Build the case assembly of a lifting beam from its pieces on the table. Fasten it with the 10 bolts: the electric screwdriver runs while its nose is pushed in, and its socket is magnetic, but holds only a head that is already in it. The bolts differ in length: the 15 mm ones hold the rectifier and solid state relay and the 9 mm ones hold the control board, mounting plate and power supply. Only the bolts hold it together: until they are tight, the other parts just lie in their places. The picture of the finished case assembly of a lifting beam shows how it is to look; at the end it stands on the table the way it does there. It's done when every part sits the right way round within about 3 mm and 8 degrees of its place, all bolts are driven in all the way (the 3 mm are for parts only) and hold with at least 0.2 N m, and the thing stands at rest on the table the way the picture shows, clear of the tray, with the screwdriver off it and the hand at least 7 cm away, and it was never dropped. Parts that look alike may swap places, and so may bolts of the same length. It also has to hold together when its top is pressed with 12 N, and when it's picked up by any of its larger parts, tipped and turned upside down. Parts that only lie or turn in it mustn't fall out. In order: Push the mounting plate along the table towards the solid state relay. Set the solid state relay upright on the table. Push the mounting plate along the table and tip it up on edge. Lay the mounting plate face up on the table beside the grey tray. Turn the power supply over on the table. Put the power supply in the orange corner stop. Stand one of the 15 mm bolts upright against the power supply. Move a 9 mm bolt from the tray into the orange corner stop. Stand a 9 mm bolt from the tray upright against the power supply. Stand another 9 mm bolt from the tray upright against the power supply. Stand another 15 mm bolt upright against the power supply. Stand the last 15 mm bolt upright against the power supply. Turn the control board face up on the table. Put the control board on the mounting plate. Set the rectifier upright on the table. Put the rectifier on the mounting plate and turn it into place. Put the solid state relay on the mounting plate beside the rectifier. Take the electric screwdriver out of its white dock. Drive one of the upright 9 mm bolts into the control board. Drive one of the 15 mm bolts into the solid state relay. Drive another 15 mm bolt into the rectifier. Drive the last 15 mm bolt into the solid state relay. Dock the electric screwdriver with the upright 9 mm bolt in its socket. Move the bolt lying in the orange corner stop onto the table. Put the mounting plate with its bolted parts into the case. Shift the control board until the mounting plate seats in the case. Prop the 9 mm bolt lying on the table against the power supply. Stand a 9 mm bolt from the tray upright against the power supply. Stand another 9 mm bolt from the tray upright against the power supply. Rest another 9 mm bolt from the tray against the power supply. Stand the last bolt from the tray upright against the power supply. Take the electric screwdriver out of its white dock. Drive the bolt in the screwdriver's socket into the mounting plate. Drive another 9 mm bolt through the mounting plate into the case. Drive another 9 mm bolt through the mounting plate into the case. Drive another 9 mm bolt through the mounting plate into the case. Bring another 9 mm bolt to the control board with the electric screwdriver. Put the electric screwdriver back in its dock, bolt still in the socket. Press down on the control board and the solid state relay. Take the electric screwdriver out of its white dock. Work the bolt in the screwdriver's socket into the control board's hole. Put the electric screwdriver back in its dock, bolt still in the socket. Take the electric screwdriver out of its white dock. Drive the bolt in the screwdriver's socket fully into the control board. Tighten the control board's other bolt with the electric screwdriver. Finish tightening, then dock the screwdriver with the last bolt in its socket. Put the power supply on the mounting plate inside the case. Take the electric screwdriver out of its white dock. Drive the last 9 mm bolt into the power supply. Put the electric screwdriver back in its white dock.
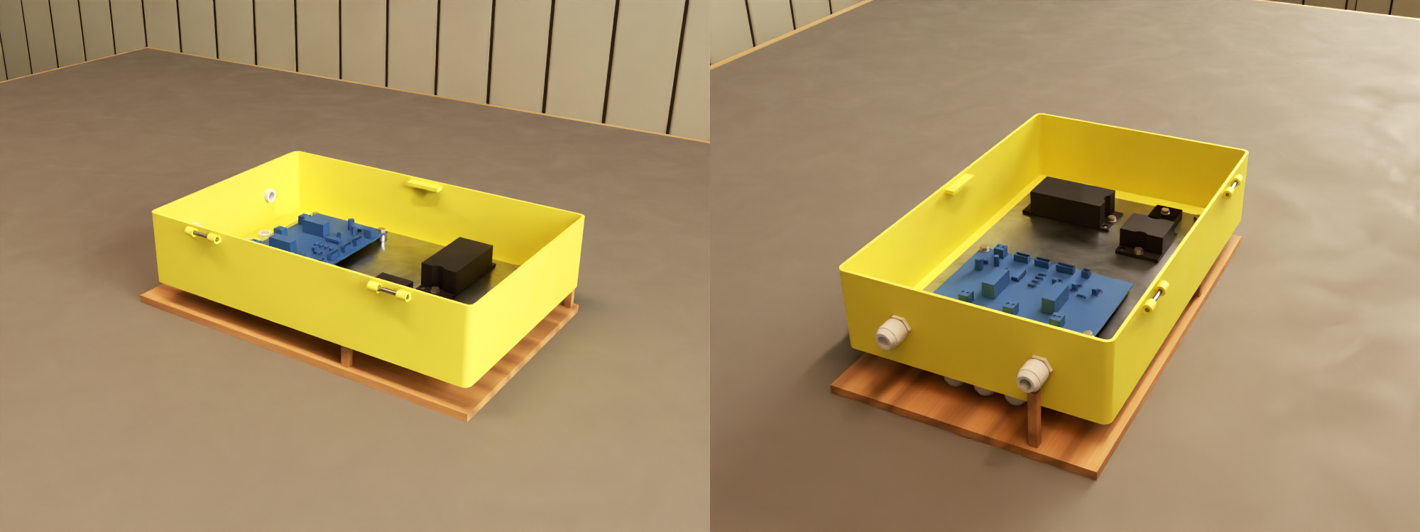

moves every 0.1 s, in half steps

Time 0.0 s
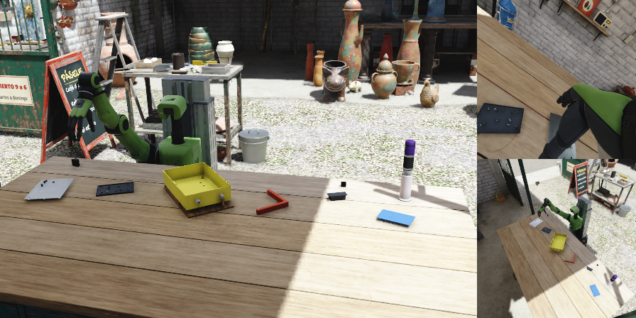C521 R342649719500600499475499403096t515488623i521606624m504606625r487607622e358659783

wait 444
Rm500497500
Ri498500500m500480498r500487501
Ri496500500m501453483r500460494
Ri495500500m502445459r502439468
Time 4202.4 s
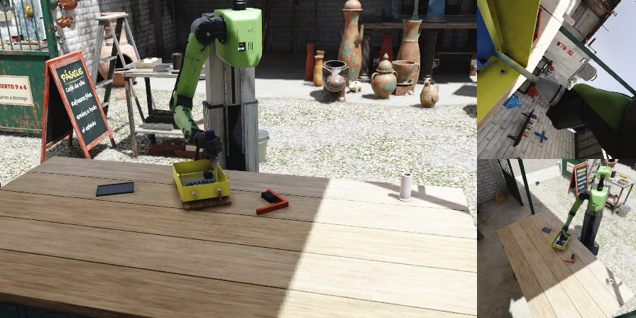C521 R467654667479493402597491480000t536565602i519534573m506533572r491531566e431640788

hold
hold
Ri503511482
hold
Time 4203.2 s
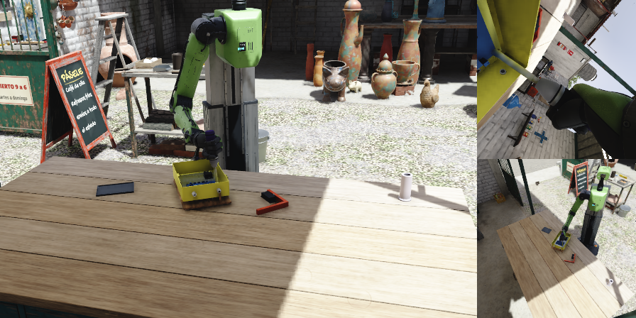C521 R467654667479493402597491480000t536565602i519534573m506533572r491531566e431640788

hold
hold
hold
hold
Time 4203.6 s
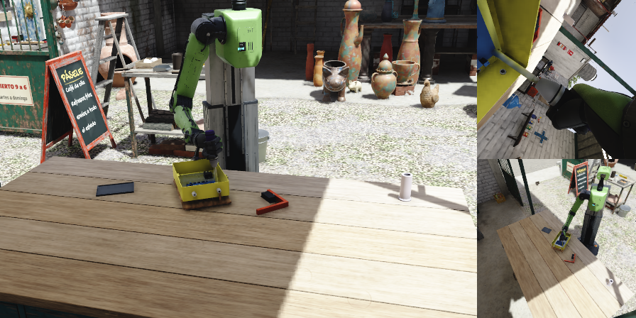C521 R467654668479493402597491480000t536565602i519534573m506533572r491531566e431640788

hold
R485534516
R484534518489496496500
R483534519
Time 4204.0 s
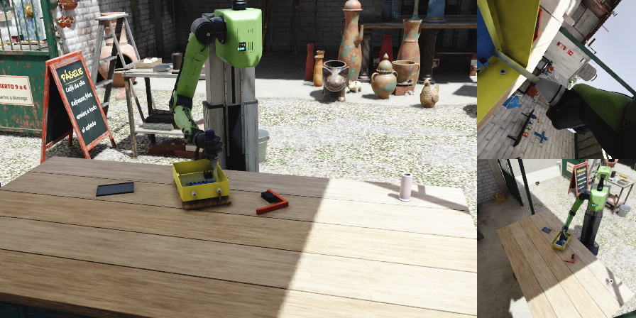C521 R467654668479493402598491480000t536565602i519534573m506533572r491531566e431640788

R481534520m500511483
R480536523489496496500
R480536523
hold
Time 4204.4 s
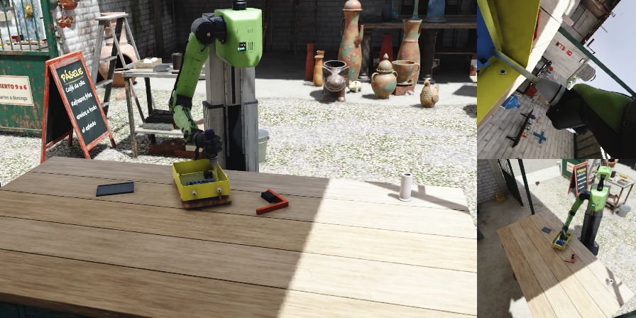C521 R467653668480493402598490481000t536565602i519534573m505533572r491531566e430640788

R479538521490496498500
Rr500511480
hold
hold
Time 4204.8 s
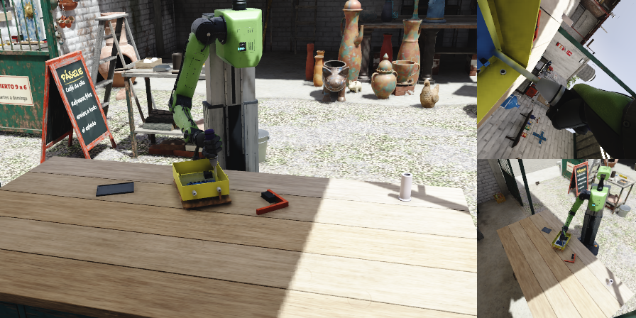C521 R467653668480493402598490481000t536565602i519534573m505533572r491531566e430640788

hold
hold
hold
hold
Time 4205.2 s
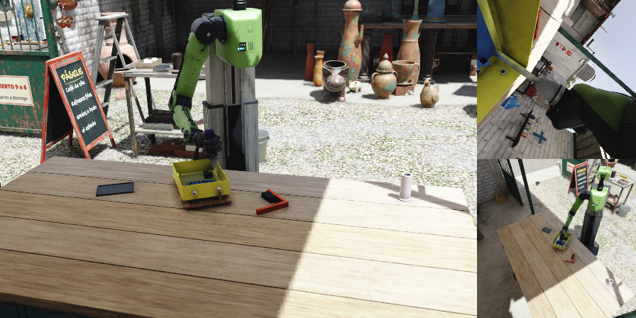C521 R467653668480493402598490481000t536565602i519534573m505533572r491531566e430640788

hold
hold
hold
hold
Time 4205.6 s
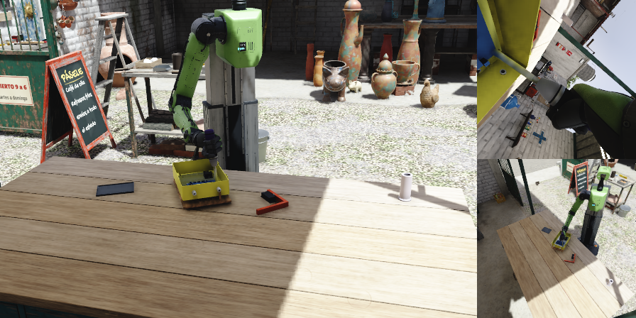C521 R467653668480493402598490481000t536565602i519534573m505533572r491531566e430640788

hold
hold
hold
hold
